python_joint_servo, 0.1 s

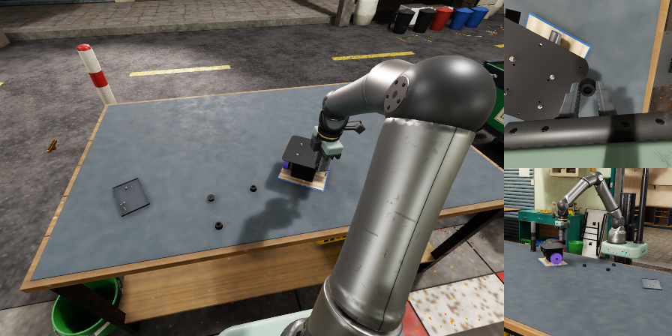R joints 37 28 20 101 -12 53 -102, 518 -186 141, 0 0 -100, -100 0 0, 23. Torso joints 441. Base. Camera 12 135 694, 69 -13 -71, -18 -98 0
arm.servo_j([0.645, 0.487, 0.354, 1.761, -0.201, 0.931, -1.784])
arm.gripper.move(0.023)
torso.move(0.441)
base.move(0.000, 0.000, 0.000)

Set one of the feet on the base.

arm.servo_j([0.663, 0.525, 0.344, 1.706, -0.209, 0.947, -1.813])
arm.gripper.move(0.000)
